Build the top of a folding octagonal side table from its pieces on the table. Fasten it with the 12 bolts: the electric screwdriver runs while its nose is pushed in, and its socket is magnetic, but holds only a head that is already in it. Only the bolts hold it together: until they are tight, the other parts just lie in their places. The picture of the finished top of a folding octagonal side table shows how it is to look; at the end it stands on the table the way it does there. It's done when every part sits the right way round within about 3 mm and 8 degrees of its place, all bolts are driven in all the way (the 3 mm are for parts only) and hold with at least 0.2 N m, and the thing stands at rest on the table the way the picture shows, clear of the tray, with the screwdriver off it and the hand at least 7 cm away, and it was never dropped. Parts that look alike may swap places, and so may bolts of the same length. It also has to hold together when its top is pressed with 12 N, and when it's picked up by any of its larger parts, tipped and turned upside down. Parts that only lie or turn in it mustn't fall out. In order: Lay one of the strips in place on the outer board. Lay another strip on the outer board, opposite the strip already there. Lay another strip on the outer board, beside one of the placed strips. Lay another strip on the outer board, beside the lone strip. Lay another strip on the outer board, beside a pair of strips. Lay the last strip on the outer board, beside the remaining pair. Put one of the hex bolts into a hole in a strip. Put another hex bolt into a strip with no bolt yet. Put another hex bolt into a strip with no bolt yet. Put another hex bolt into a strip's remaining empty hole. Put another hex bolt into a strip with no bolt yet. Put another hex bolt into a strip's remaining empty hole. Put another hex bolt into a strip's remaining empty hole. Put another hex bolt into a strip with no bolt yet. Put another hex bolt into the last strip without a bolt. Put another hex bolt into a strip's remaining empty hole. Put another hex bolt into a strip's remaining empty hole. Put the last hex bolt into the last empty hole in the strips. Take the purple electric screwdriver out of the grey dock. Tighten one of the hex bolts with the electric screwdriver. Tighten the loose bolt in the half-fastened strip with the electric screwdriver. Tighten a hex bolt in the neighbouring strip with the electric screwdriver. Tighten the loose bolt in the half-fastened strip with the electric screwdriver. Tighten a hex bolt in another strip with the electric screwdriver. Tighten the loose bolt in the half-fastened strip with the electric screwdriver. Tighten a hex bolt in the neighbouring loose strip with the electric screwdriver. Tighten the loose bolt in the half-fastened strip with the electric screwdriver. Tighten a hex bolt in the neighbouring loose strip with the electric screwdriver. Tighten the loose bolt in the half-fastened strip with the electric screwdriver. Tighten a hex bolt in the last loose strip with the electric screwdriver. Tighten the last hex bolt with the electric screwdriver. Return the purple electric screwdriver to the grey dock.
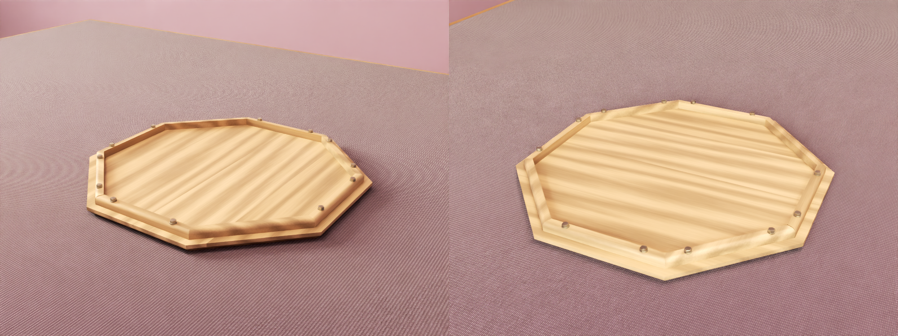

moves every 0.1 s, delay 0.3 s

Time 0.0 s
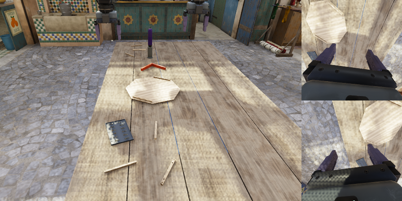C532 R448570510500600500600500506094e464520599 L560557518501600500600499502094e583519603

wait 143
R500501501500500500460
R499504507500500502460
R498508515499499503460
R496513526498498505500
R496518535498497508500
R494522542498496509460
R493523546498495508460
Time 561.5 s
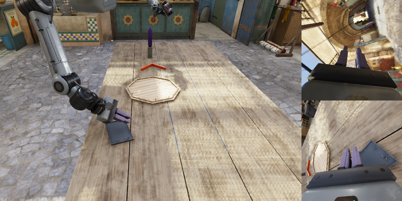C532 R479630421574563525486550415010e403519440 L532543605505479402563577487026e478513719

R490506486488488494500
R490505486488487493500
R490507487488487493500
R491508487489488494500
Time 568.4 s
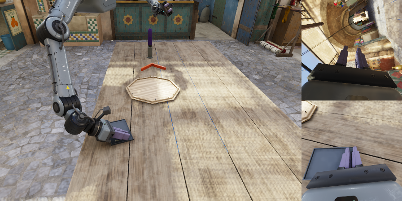C532 R479642410578555529543487411010e408544448 L532543605505479402563577487026e478513719

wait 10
R500501500500500501490
hold
hold
hold
R499501501500500500500
hold
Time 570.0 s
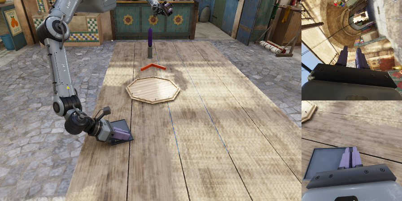C532 R479642410578556529543487411010e408544447 L532543605505479402563577487026e478513719

hold
hold
hold
hold
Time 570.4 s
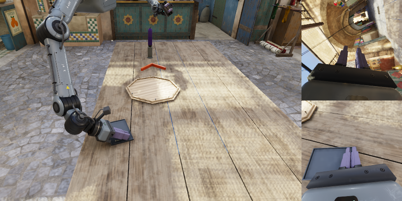C532 R479642410578555529543487411006e408544447 L532543605505479402563577487026e478513719

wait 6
R500501501
R500497501
R500493501
R501487502502502501500
R502483504505504502500
R504485508508507503500
R506488512511509504500
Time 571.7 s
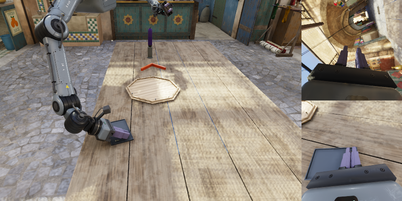C532 R479641410578556529543487410006e407542447 L532543605505479402563577487026e478513719

R505490515513510505500
R504490515514511505500
R503491515514511506500
R503492516514511506500
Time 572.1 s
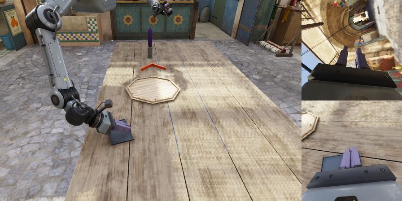C532 R481634414578556528533500406006e404532443 L532543605505479402563577487026e478513719

R504492517513511506500
R503493518513511506500
R502493517513511506500
R502494517513511506500
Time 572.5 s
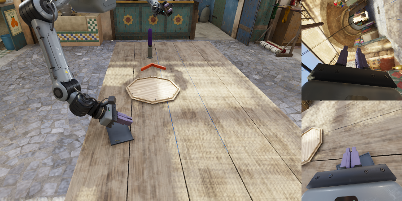C532 R483630421578557526516523404006e404524441 L532543605505479402563577487026e478513719

R502494517514511506500
R502495518514511507500
R502495519513511507500
R502495519513511507500
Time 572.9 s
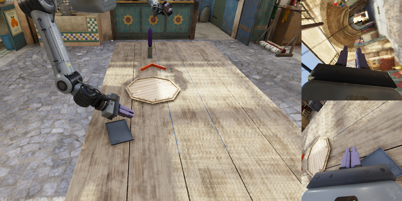C532 R484627428577559524496542409006e406516439 L532543605505479402563577487026e478513719

R502496519513511506500
R502498519513511507500
R501499520513511507500
R500499520512511507500
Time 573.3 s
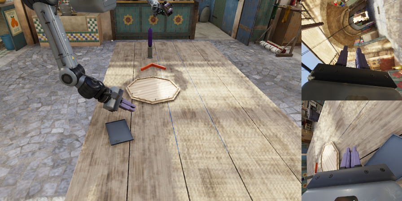C532 R485625437574562524476558423006e410509438 L532543605505479402563577487026e478513719

R499499521512511508500
R499499521513511508500
R499500521513511507500
R498501521512511508500
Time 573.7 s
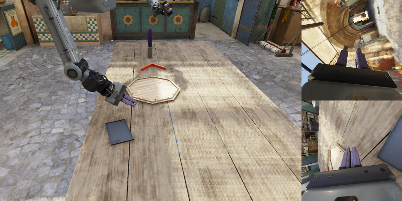C532 R485624445572566523457568441006e412505437 L532543605505479402563577487026e478513719

R498501522512511508500
R498500522512511508500
R497500522511512508500
R496500523511512508500
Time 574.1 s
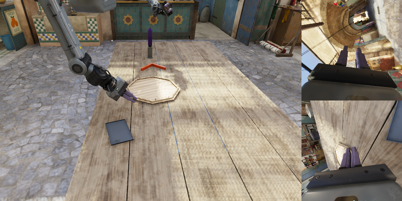C532 R484624455568569524440571464006e413502437 L532543605505479402563577487026e478513719

R496499524511511508500
R497498524511512509500
R497499524511512509500
R496499524511512509500
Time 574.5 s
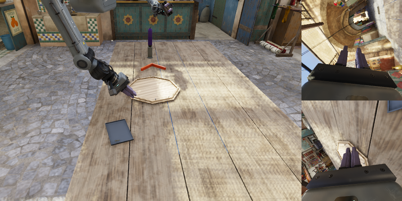C532 R483625465564573525427567489006e414501437 L532543605505479402563577487026e478513719

R495499524511512509500
R495500523510512509500
R495500523510512509500
R494500523510513509500
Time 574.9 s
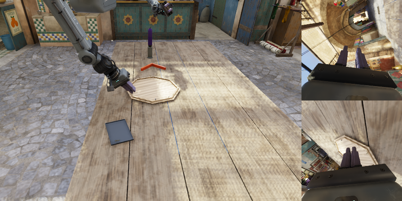C532 R481624476558577526419556515006e414500437 L532543605505479402563577487026e478513719

R493502523509513509500
R492503523509513509500
R493504523509513510500
R493505523508513510500
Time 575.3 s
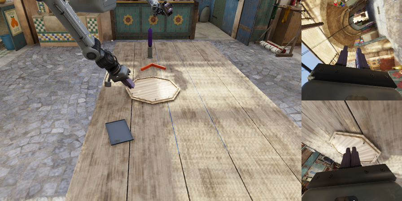C532 R479624486552581528417541538006e413502437 L532543605505479402563577487026e478513719

R492506522508514509500
R491508521507514509500
R490509521507514510500
R490510521507514509500
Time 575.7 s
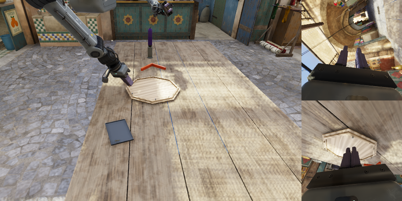C532 R475626496546584528423522559006e410508438 L532543605505479402563577487026e478513719

R491511519506514508500
R491511517505513508500
R493509512503510506500
R495506507502506504500
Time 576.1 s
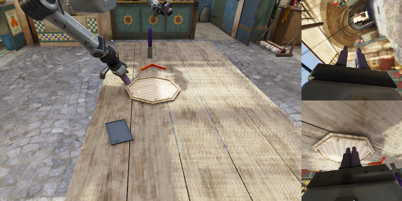C532 R471630506540587528436505577006e406518439 L532543605505479402563577487026e478513719

R497503503501503502500
R499502502
hold
hold
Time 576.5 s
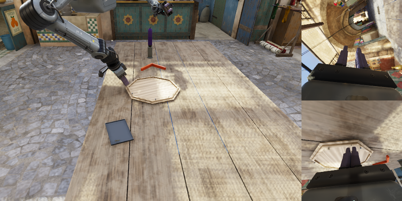C532 R468634512536589527449495586006e403526441 L532543605505479402563577487026e478513719

hold
hold
hold
hold
hold
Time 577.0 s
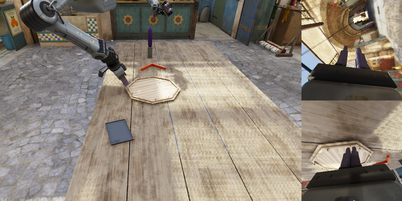C532 R468635512536589527450494586006e403527442 L532543605505479402563577487026e478513719

hold
hold
hold
R500500500500501500500
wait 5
R500501500
R500503500
R500505499
R500505499
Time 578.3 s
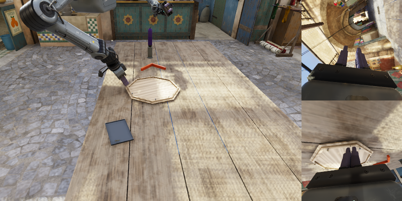C532 R468635512537589527450494587006e403527442 L532543605505479402563577487026e478513719

R501505500
R501505500
R501506499
R500505499
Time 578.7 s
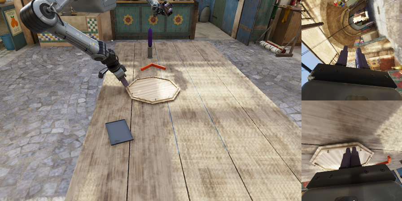C532 R468637512537589527450494587006e402529442 L532543605505479402563577487026e478513719

R500504500
R499503500
hold
R500501500
